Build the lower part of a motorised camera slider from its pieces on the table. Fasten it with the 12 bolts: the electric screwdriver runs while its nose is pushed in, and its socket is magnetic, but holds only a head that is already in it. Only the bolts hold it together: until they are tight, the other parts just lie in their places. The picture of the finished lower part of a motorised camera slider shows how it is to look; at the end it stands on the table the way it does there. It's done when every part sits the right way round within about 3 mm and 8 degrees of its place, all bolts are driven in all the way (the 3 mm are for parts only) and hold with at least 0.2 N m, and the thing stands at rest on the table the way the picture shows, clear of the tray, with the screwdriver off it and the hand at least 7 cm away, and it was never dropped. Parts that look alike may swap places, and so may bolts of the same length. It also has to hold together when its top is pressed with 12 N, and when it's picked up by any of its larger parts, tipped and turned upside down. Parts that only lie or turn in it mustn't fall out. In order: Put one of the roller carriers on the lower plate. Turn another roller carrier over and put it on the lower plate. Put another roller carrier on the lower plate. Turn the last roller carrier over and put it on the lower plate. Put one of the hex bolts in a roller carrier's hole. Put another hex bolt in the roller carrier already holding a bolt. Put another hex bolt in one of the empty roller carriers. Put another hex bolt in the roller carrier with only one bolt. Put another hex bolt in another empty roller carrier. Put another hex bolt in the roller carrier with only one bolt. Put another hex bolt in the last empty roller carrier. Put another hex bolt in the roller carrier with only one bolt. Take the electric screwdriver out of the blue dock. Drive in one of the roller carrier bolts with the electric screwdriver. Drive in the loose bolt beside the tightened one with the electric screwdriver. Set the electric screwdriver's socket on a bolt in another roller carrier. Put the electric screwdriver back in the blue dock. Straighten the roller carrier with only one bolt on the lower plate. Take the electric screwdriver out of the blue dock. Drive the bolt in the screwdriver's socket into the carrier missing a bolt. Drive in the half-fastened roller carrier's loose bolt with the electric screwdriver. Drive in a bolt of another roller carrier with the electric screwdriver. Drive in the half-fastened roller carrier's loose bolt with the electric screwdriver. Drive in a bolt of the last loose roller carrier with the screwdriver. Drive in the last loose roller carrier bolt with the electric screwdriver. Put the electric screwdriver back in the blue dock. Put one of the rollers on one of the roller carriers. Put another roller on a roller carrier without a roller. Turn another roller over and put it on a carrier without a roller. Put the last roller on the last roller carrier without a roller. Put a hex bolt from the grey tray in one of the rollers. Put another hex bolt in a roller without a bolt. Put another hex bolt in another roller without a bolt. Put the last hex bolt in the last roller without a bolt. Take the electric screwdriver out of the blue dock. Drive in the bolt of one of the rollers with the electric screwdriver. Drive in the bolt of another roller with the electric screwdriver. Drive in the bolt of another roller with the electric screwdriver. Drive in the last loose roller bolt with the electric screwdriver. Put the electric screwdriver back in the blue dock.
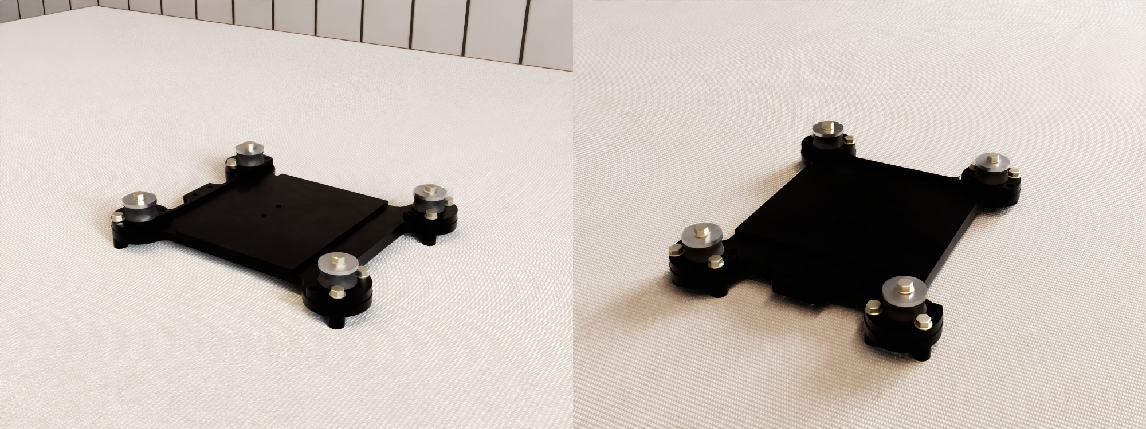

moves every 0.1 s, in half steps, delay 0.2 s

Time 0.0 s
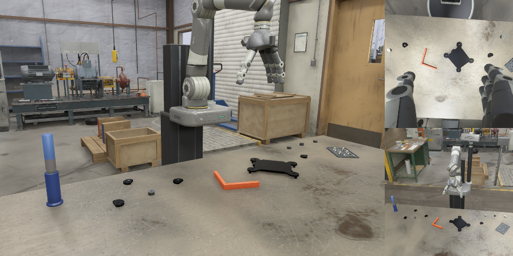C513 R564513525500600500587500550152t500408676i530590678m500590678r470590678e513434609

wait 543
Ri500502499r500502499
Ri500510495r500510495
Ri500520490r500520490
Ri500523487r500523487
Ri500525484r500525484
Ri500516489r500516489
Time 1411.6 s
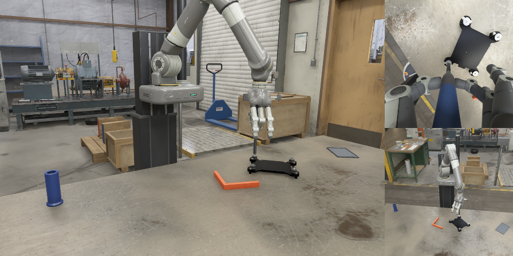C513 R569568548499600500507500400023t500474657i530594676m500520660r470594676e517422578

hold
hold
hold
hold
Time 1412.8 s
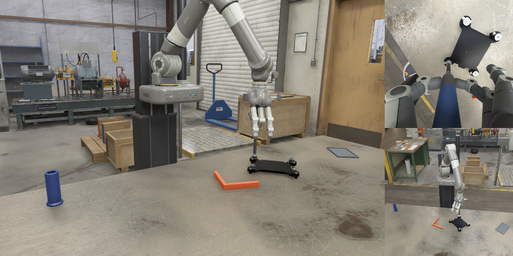C513 R569568548499600500507500400023t500474657i530594676m500520660r470594676e517422578

hold
hold
hold
hold
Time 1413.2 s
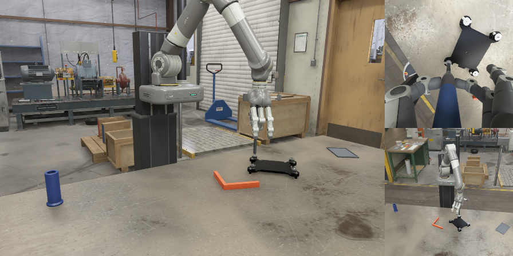C513 R569568548499600500507500400023t500474657i530594676m500520660r470594676e517422578

hold
hold
hold
hold
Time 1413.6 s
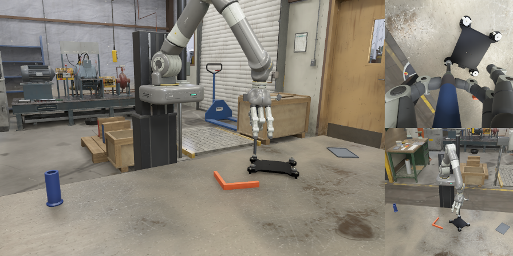C513 R569568548499600500507500400023t500474657i530594676m500520660r470594676e517422578

hold
hold
hold
hold
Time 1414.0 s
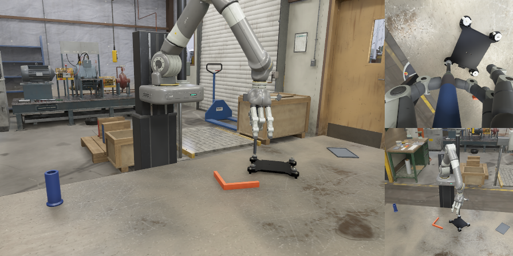C513 R569568548499600500507500400023t500474657i530594676m500520660r470594676e517422578

hold
hold
hold
hold
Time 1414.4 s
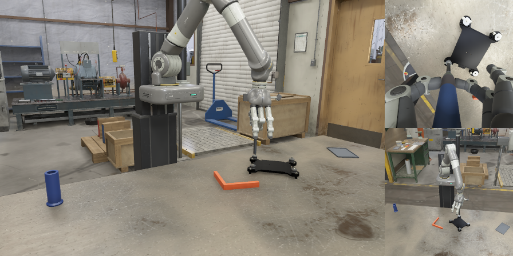C513 R569568548499600500507500400023t500474657i530594676m500520660r470594676e517422578

hold
hold
hold
hold
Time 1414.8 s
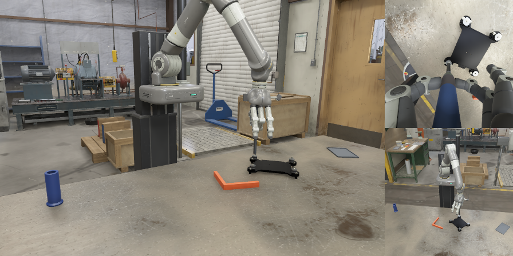C513 R569568548499600500507500400023t500474657i530594676m500520660r470594676e517422578

hold
hold
hold
hold
